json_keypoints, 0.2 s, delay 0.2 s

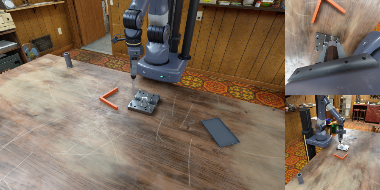R 349 -16 942, -1 -1 -100, -84 -54 1, 29. Base. Camera 984 309 1318, -73 -32 -60, -41 91 2
{"arm": {"points": [350.0, -15.0, 1061.8, 370.0, -3.2, 941.6, 328.7, -29.6, 942.1]}, "base": [0.0, 0.0, 0.000]}

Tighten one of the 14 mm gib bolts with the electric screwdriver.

{"arm": {"points": [353.3, -3.9, 1060.2, 361.5, 1.3, 940.2, 344.7, -9.5, 940.3]}}
